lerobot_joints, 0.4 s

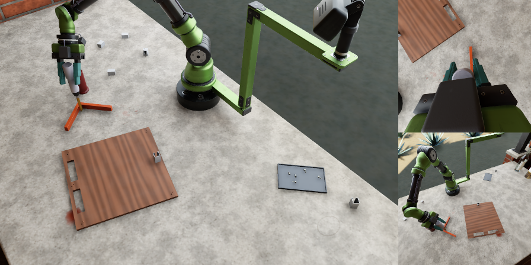R joints 39 25 -3 99 20 76 -134, 405 -189 159, 37 43 -82, 77 -64 1, 39. Camera 659 857 970, -41 -54 -74, -79 61 0
{"j1.pos": 38.7, "j2.pos": 25.0, "j3.pos": -3.0, "j4.pos": 98.5, "j5.pos": 19.9, "j6.pos": 75.5, "j7.pos": -133.9, "grip.pos": 42}

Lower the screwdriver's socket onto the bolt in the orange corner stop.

{"j1.pos": 37.9, "j2.pos": 24.5, "j3.pos": -2.7, "j4.pos": 99.4, "j5.pos": 20.7, "j6.pos": 74.4, "j7.pos": -132.9, "grip.pos": 31}
